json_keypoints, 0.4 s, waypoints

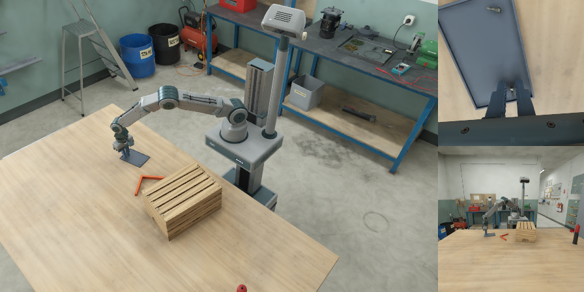R 514 -421 22, -1 0 -100, 100 6 -1, 13. Base. Camera 1187 840 1351, -56 -47 -68, -66 75 2
{"arm": {"points": [515.1, -421.6, 141.6, 498.0, -422.4, 21.7, 530.9, -420.5, 21.6]}, "base": [0.0, 0.0, 0.000]}

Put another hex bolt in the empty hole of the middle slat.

{"arm": {"points": [515.1, -421.7, 138.5, 498.1, -422.3, 18.6, 530.9, -420.7, 18.4]}}
